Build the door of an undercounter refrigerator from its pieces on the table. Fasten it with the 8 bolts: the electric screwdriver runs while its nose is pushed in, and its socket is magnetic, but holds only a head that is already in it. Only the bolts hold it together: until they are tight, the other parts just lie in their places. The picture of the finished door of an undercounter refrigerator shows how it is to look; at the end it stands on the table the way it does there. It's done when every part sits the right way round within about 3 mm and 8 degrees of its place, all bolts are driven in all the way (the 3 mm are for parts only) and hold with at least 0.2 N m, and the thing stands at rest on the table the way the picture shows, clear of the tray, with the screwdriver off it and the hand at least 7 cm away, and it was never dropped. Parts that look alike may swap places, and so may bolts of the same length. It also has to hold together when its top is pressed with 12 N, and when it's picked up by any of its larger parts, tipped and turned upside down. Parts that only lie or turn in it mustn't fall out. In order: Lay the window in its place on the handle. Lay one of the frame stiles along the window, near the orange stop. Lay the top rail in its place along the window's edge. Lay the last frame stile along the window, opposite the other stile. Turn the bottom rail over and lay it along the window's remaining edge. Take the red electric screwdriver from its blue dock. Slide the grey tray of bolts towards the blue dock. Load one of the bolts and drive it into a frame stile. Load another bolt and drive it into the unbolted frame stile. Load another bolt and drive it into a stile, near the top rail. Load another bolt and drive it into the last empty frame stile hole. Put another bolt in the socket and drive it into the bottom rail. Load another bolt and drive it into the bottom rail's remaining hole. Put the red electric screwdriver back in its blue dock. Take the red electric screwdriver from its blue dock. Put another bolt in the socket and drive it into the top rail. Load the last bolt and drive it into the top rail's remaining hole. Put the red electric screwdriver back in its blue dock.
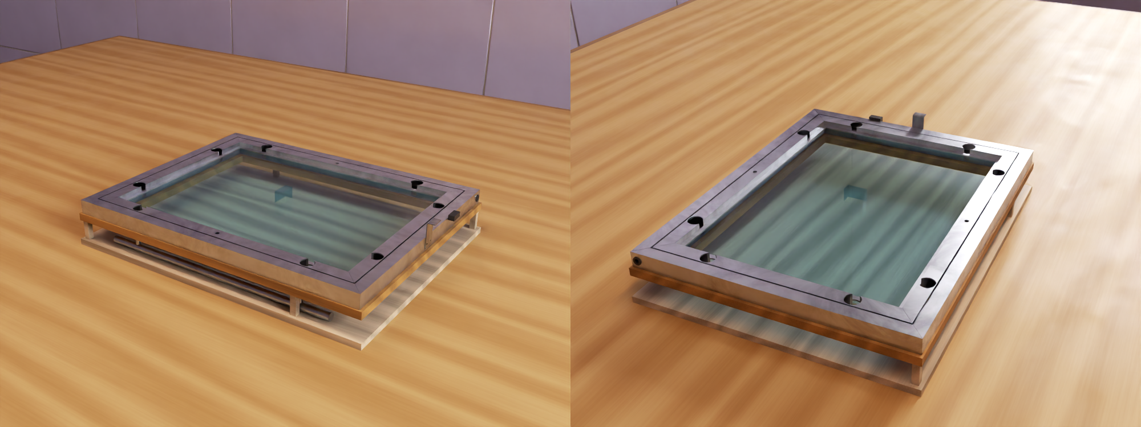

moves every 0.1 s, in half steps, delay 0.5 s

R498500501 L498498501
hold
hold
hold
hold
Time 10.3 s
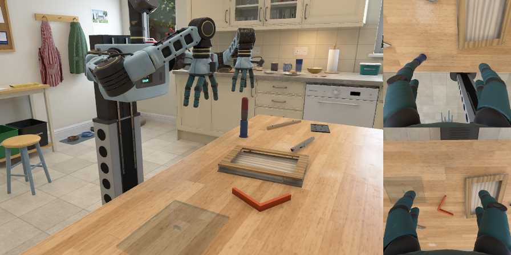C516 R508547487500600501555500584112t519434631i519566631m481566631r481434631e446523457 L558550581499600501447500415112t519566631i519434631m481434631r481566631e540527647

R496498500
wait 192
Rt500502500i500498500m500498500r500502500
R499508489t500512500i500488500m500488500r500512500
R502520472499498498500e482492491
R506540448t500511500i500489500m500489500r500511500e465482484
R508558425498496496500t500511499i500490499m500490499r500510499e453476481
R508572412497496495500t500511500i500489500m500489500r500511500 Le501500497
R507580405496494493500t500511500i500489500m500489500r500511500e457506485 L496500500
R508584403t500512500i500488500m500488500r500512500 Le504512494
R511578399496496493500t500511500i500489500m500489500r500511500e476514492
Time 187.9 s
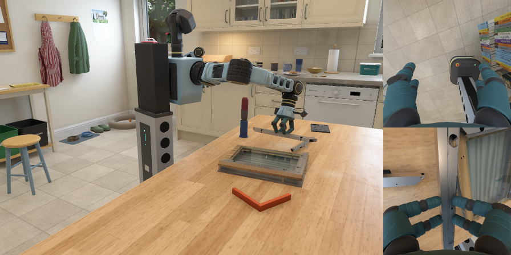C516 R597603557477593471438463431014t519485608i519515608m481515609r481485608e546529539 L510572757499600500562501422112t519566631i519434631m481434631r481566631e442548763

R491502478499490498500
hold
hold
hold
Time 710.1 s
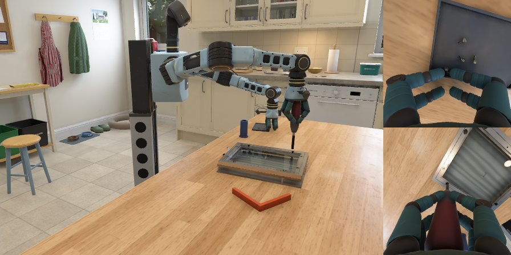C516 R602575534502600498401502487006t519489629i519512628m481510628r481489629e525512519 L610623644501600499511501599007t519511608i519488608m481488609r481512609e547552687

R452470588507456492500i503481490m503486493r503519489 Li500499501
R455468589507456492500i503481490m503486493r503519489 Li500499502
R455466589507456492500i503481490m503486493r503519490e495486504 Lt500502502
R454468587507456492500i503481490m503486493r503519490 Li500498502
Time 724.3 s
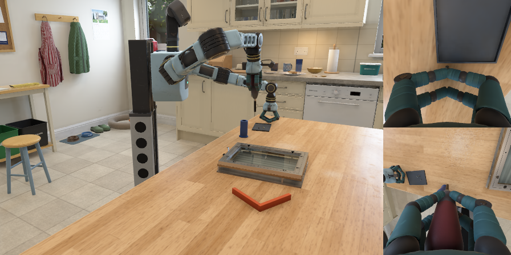C516 R573553592513597523460526412006t519489629i519512628m481510628r481489629e519502518 L617621681501600501406500533000t519505608i519495609m481495608r481505608e544551703

Ri504480490m504485493r504519490 Li499514488
Ri504480490m504485493r504519490 Li499514488
Ri504480490m504485493r504519490 Li499514488
Ri504480490m504485493r504519490 Li499514488
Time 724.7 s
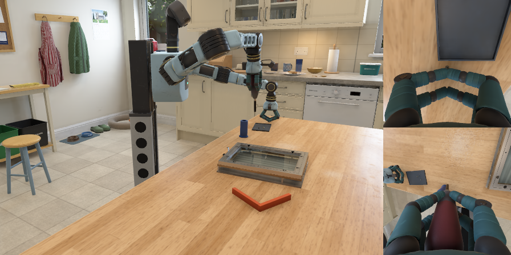C516 R573553592513597523460526412006t519489629i519512628m481510628r481489629e519503518 L618619682500600501406500533000t519505608i519495609m481495608r481505608e545550704

Ri504480490m504485493r504519490 Li499514488
Ri504480490m504485493r504519490 Li499514488
Ri504480489m504485492r504519490 Li499514488
Ri504480489m504485492r504519490 Li499514488
Ri504480490m504485493r504519490 Li499514488
Ri504480490m504485493r504519490 Li499514488
Ri504480490m504485493r504519490 Li499514488
Ri504480489m504485492r504519490 Li499514488
Ri504480489m504485492r504519490 Li499514488
Ri504480489m504485492r504519490 Li499514488
Ri504480490m504485493r504519490 Li499514488
Ri504480490m504485493r504519490 Li499514488
Ri504480490m504485493r504519491 Li499514488
Ri504480489m504485492r504519490 Li499514488
Ri504480489m504485492r504519490 Li499514488
Ri504480490m504485493r504519490 Li499514488
Ri504480490m504485493r504519490 Li499514488
Ri504480490m504485493r504519490 Li499514488
Ri504480490m504485493r504519490 Li499514488
Ri504480490m504485493r504519490 Li499514488
Ri504480490m504485493r504519490 Li499514488
Ri504480490m504485493r504519490 Li499514488
Ri504480490m504485493r504519490 Li499514488
Ri504480489m504485492r504519490 Li499514488
Ri504480489m504485492r504519490 L495496498498500501500i499514488
Ri504480490m504485493r504519490 L487492495490500503500i499514488
Ri504480490m504485493r504519490 L478488491483500506500t500491492i499514488
Ri504480490m505485493r504519490 L469484486471500510500i499514488
Ri504480489m505485492r504519490 L463480483464502513500i499514488
Ri504480489m505485492r504519490 L457478481461502515500i499514488
Ri504480489m505485492r504519490 L455478480460502518500i499514488
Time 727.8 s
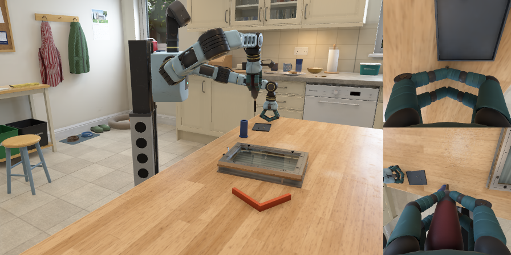C516 R573553592513597523460526412006t519489629i519512628m481510628r481489629e519503518 L617619681500600500406500533000t519505608i519495609m481495608r481505608e544550704

Ri504480490m505485493r504519490 L453480476458502518500i499514488
R496498502i504480490m505485493r504519490 L455480475457502517500i499514488
R497498508i504480490m505485493r504519490 L453480476457502517500i499514488
R497500521i504480489m505485492r504519490 L453480476457502517500i499513488
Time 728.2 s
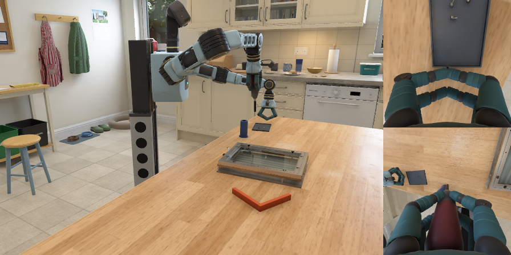C516 R573553592513597523460526412006t519489629i519512628m481510628r481489629e519503518 L612617679494598484406500533000t519505608i519495609m481495608r481505608e542551709

R499502543i504480490m505485492r505519490 L453480476455502518500i499513488
R498506568i504480490m505485492r505519490 L454484474455504518500i499513488
R499512594i504480490m505485493r505519490 L454486474455504518500i499513488
R499516612i504480490m505485493r505519490 L453488472457504517500i499513488
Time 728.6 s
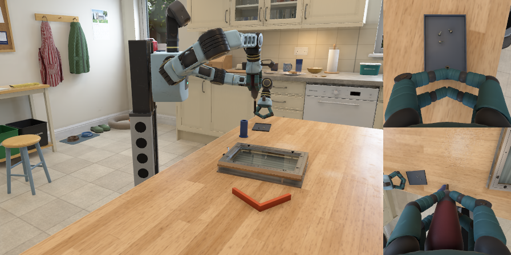C516 R573553592513597523460526412006t519489629i519512628m481510628r481489629e519503518 L605613674485591461406499534000t519505608i519495609m481495608r481505608e539554714

R501520624i504480490m505485493r505519490e555484593 L452488470457502517500i499513488e483524506
R502520628i504480490m505485492r505519490 L449488469457502517500i499513488
R502520626504500498500i504480490m505485492r505519490 L450488471458502518500i499513488
R501520624i504480490m505485492r505519490 L451490473458502518500i499513488
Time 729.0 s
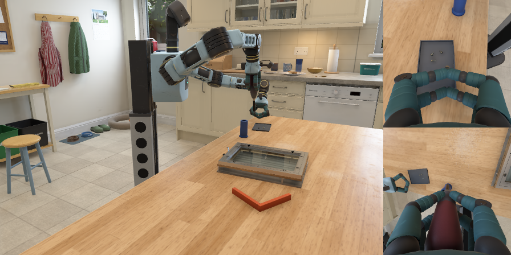C516 R573554600512597522460526412006t519489629i519512628m481510628r481489629e523501522 L597610669476576440407499536000t519505608i519495609m481495608r481505608e535557718

R501520620i504480489m505485492r505519490 L455492471459502516500i499513487
R501518611i504480489m505485492r505519490 L457494472461502515500i498513487
R500512596i504480489m505485492r505519490 L462496476467502514500i498513487
R498508572i504480490m505485493r505519490 L471496481476502510500i498513487
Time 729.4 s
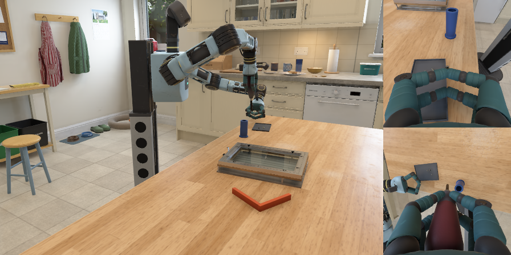C516 R574558621512597522460525412006t519489629i519512629m481510628r481489629e532498538 L589608664469557424407499537000t519505608i519495609m481495608r481505608e532562719

R498504546i504480490m505485493r505519490 Li498513487
R498500523i504480490m505485492r505519490 L490496494i498513487
Ri504480490m505485492r505519490 L495498498498500501500i498513487
Ri504480490m505485492r505519490 Li498513487
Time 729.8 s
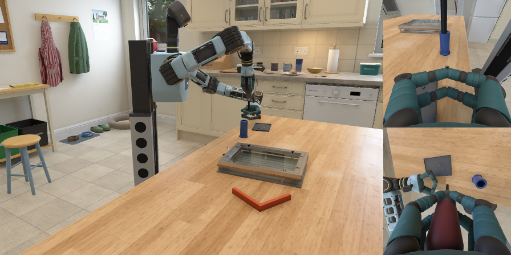C516 R574562642512597523460526412006t519489629i519512628m481510628r481489629e539499556 L582607659464534413408500538000t519505608i519495608m481495608r481505608e528568719

Ri504480490m505485492r505519490 L497500499i498513487
Ri504480489m505485492r505519490 Li498513487
Ri504480489m505485492r505519490 Li498513487
Ri505480490m505485492r505519490 Li498513487
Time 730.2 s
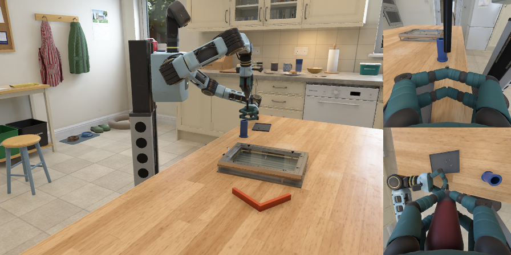C516 R574563650513596523460526412006t519489629i519512629m481510628r481489629e540501565 L579606657462526411408500539000t519505608i519495608m481495608r481505608e527570718

Ri505480490m505485492r505519490 Li498513487
Ri505480490m505485492r505519490 Li498513487
Rt498510496i505480490m505485492r505519490 Li498513487
Ri505480490m505485492r505519490 Li498514487
Ri505480489m505485492r505519490 Li498514487
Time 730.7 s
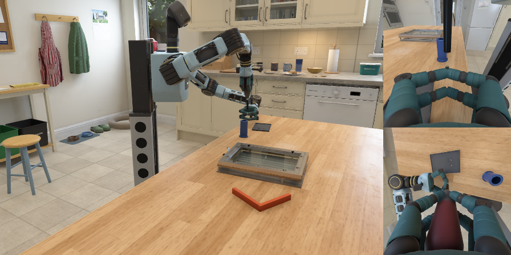C516 R574563650513596524460527412006t519489629i519512629m481510628r481489629e540501565 L579606657462525411408500539000t519505608i519496608m481495608r481505608e526570718

Ri505480489m505485492r505519490 Li498514487
Ri505480489m505485492r505519490 Li498513487
Ri505480489m505485492r505519490 Li498513487
Ri505480489m505485492r505519490 Li498514487
Ri505480489m505485492r505519490 Li498514487
Ri505480489m505485492r505519490 Li498514487
Ri505480489m505485492r505519490 Li498514487
Ri505480489m505485492r505519490 Li498514487
Ri505480489m505485492r505519490 Li498514487
Ri505480489m505485492r505519490 Li498514487
Ri505480489m505485492r505519490 Lt500491493i498514487
Ri505480489m505485492r505519490 Li498514487
Ri505480489m505485492r505519490 Li498514487
Ri505480489m505485492r505519490 Li498514487
Ri505480489m505485492r505519490 Li498514487
Ri505480489m505485492r505519490 Li498514487
Ri505480489m505485492r505519490 Li498514487
Ri505480489m505485492r505519490 Li498514487
Ri505480489m505485492r505519490 Li498514487
Ri505480489m505485492r505519490 Li498514487
R496498497i505480489m505485492r505519490 Li498514487
R497506499i505480489m505485492r505519490e500498504 Li498514487
R498514501i505480489m505485492r505519490 Li498514487
R497518504i505480489m505485492r505519490 Li498514487
R497518504i505480489m505485492r505519490 Li498514487
R498514501i505480489m505485492r505519490 Li498514487
R500510500i505480489m505485492r505519490 L496496497i498514487
R499506498i505480489m505485492r505519490 Li498514487
R497504499500506500500t498510495i505480489m505485492r505519490 Li498514487
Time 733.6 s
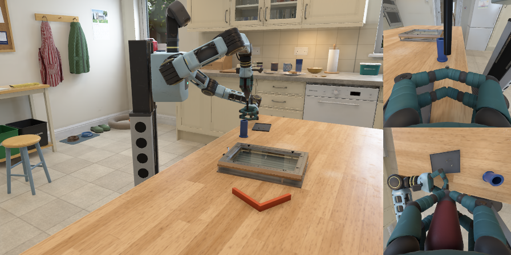C516 R574565650513596524460527412006t519489629i519512629m481510628r481489629e540501566 L579606657462525411408500539000t519505608i519496608m481495608r481505608e526570718

R496502497503528505500i505480489m505485492r505519490 Li498514487
R494500496505550511500i505480489m505485492r505519490 Li498514487
R493498499507566514500i505480489m505485492r505519490 Li498514487
R495498503508572516500i505480489m505485492r505519490 Li498514486
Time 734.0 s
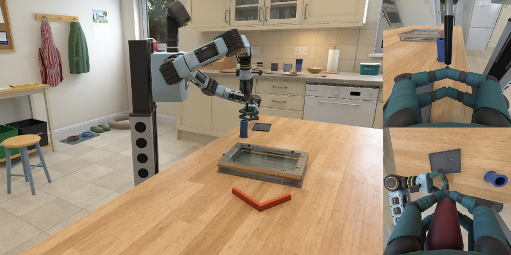C516 R575568651513596524460527412006t519489629i519512629m481510628r481489629e541502566 L579606657462525411408500539000t519505608i519496608m481495608r481505608e526570718

R497496504506574517500i505480489m505485492r505519490 Li498514486
R500496504506574517500i505480489m505485492r505519490 Li498514486
R504496503506574517500i505480489m505485492r505519490 Li498514486
R504496500508574516500i505480489m505485492r505519490 Li498514486
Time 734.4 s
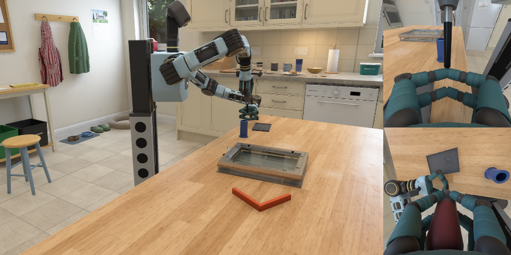C516 R575569651513596523448526419006t519489629i519512628m481510628r481489629e541501567 L579606657462525411408500539000t519505608i519495608m481495608r481505608e526570718

R505498496508574516500i505480489m505485492r505519490 Li498514486
R501498493508572516500i505480489m505485492r505519490e490486512 Li498514486
R496498493508572516500i505480490m505485492r505519490 Li498514486
R496498495507574514500i505480490m505485493r505519490 Li498514486
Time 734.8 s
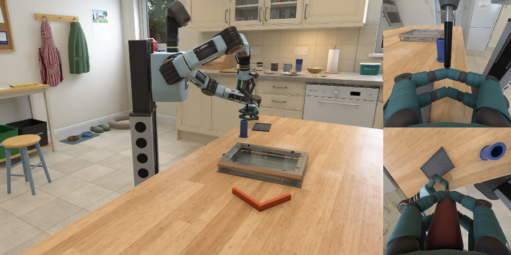C516 R575569652513597521417522449006t519489629i519512628m481510628r481489629e540499570 L579606657462525411408500539000t519505608i519496608m481495608r481505608e526570718

R496496500507574514500i505480490m505485493r505519490 L497500499i498514486
R498496501505574515500i505480490m505485493r505519490 Li498514486
R501496502506574517500i505480489m505485492r505519490 Li498514486
R502496499506574517500i505480489m505485492r505519490 Li498514486
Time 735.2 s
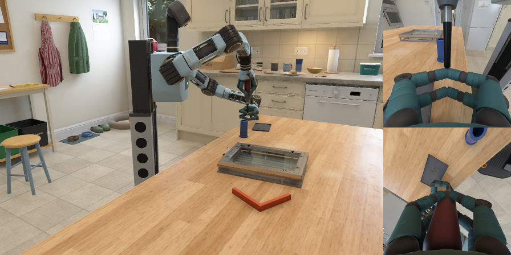C516 R576569652512597519401514491006t519489629i519512628m481510628r481489629e538497572 L579606657462525411408500539000t519505608i519495608m481495608r481505608e526570718

R501498497508574516500i505480490m505485492r505519490 Li498514486
R499498498507568514500i505480490m505485492r505519490 Lt500492494i498514486
R499498498504546509500i505480490m505485492r505519490 Lt500492494i500513488
R499496498i505480490m505485492r505519490
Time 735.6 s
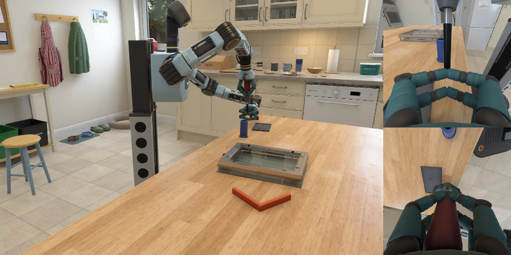C516 R576569652511598518406504534006t519489629i519512628m481510628r481489629e536495574 L579606657462525411408500539000t519504608i519495609m481495608r481505608e526570718

Ri505480490m505485492r505519490
Ri505481490m505485492r505519490
R496498497502500499500i505481490m505485492r505519490
Ri505481490m505485492r505519490
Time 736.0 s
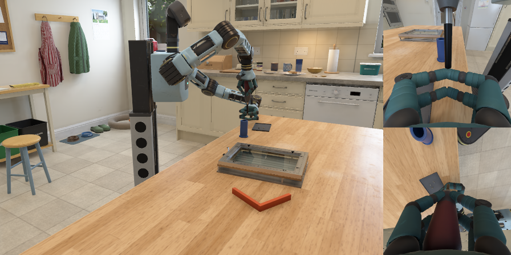C516 R576569652509598518430494571006t519489629i519512628m481510628r481489629e535494577 L579606657462525411408500539000t519503607i519496608m481495608r481505608e526570718

Ri505480490m505485492r505519490 L497498499
R499496498i505481490m505485492r505519490
Ri505481490m505485493r505519490
Ri505481490m505485493r505519490
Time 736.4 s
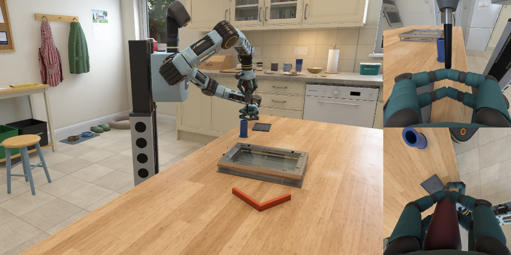C516 R577569652509598517437492577006t519489629i519512628m481510628r481489629e535493577 L579606657462525411408500539000t519503607i519496608m481495608r481505608e526570718

Ri505481490m505485492r505519490
Ri505481490m505485492r505519490
Ri505481490m505485492r505519490
Ri505481490m505485492r505519490
Ri505481490m505485492r505519490
Ri505481490m505485492r505519490
Ri505481490m505485492r505519490
Ri505481490m505485492r505519490
Ri505481490m505485492r505519490
Ri505481490m505485492r505519490
Ri505481490m505485492r505519490
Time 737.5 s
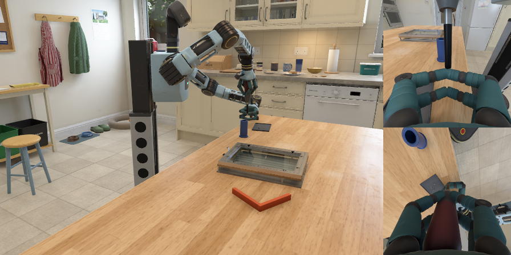C516 R577569652508598518437491577006t519489629i519512628m481510628r481489629e535493577 L579606657462525411408500539000t519503607i519496608m481495608r481505608e527570718

Ri505481490m505485492r505519490
Ri505481490m505485492r505519490
Ri505481490m505485492r505519490
Ri505481490m505485492r505519490 Lt500496496i500508492m500510491r500490491
Ri505481490m505485492r505519490 Lt500505500i500498498m500499497r500501497
Ri505481490m505485492r505519490 Lt500512502i500489501m500491500r500510500
Ri505481490m505485492r505519490 Lt500512503i500488502m500490501r500511501
R496496497i505481490m505485492r505519490 Li500490502
Ri505481490m505485492r505519490 Li500495501m500495501
Ri505481490m505485492r505519490 Lt500501500
Ri505481490m505485492r505519490
R496494497i505481490m505485492r505519490
R496492497i505481490m505485492r505519490
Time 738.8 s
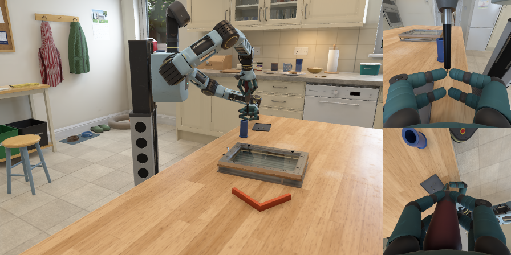C516 R577569652509598518437491577006t519489629i519512628m481510628r481489629e535493577 L579606657462525411408500539007t519513608i519489608m481489608r481511608e526570718

R494486496i505481490m505485492r505519490
R494480496i505481490m505485492r505519490
R495474494i505481490m505485492r505519490
R496472493i505481490m505485492r505519490
R496480493i505481490m505485492r505519490
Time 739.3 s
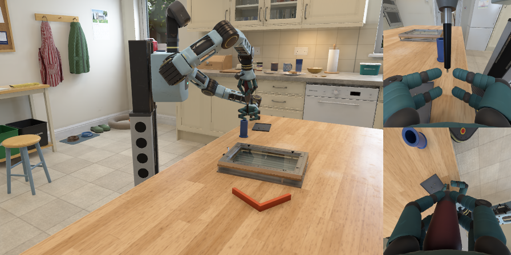C516 R577569652509598518437491577006t519489629i519512628m481510628r481489629e535493577 L579606657462525411408500539015t519516609i519484609m481484609r481516609e526570718

Ri505481490m505485492r505519490
R496494497i505481490m505485492r505519490
Ri505481490m505485492r505519490
Ri505481490m505485492r505519490
